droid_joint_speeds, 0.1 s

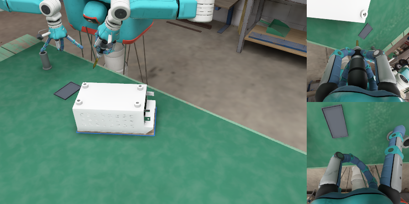R joints 83 35 -70 121 -93 91 69, 320 -58 155, 0 2 -100, -83 -55 -1, 0, tips 0 -5 111, 91 0 113, 0 5 110, -94 0 111. L joints 74 87 -56 124 -59 70 42, 371 233 277, 1 -49 -87, 98 -16 10, 22, tips 0 17 122, 18 0 122, 0 -18 122, -17 0 122. Torso joints 406. Base. Camera 1129 886 848, -66 -36 -66, -48 87 0

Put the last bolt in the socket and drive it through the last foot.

[0.02, -0.02, -0.01, 0.00, -0.01, 0.02, 0.01, 1.00, 0.000, 0.000, 0.000, 0.000, 0.000, 0.000, 0.000, 0.000, 0.000, 0.000, 0.000, 0.000, 0.18, 0.10, -0.13, -0.40, -0.07, 0.52, 0.71, 0.95, 0.000, 0.000, 0.000, 0.000, 0.000, 0.000, 0.000, 0.000, 0.000, 0.000, 0.000, 0.000, 0.000, 0.000, 0.000, 0.00]
